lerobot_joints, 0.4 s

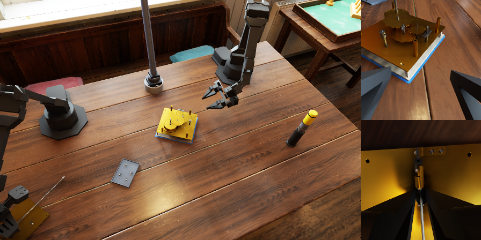R joints -30 34 81 1 65 26, 483 -714 15, 1 1 -100, -84 -55 -1, 9. L joints 30 3 140 86 52 -135, 259 168 82, -11 -85 -51, -99 13 -1, 60. Camera 937 -359 1001, -54 31 -78, 42 91 7
{"right_j1.pos": -30.3, "right_j2.pos": 33.6, "right_j3.pos": 81.1, "right_j4.pos": 0.7, "right_j5.pos": 65.3, "right_j6.pos": 26.1, "right_grip.pos": 14, "left_j1.pos": 30.2, "left_j2.pos": 2.7, "left_j3.pos": 139.8, "left_j4.pos": 86.3, "left_j5.pos": 52.4, "left_j6.pos": -135.4, "left_grip.pos": 90}

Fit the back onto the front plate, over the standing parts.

{"right_j1.pos": -30.1, "right_j2.pos": 31.6, "right_j3.pos": 79.3, "right_j4.pos": 0.6, "right_j5.pos": 69.1, "right_j6.pos": 25.7, "right_grip.pos": 0, "left_j1.pos": 30.2, "left_j2.pos": 2.8, "left_j3.pos": 139.8, "left_j4.pos": 86.3, "left_j5.pos": 52.4, "left_j6.pos": -135.4, "left_grip.pos": 90}
